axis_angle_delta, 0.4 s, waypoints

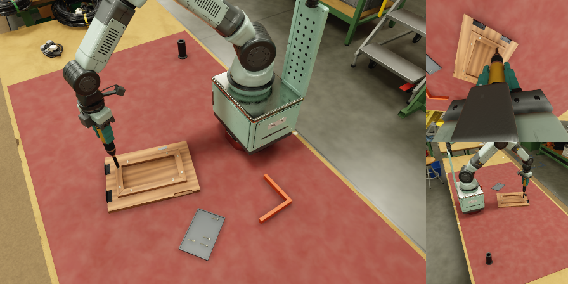R 509 -83 968, 0 0 -100, 36 -93 0, 32. Camera 551 655 1690, -33 -57 -76, -86 51 -1

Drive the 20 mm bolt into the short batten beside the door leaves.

position: 0.2 -0.5 -0.3; rotation: -0.13 -0.72 -0.69 0.6; gripper: 0.0
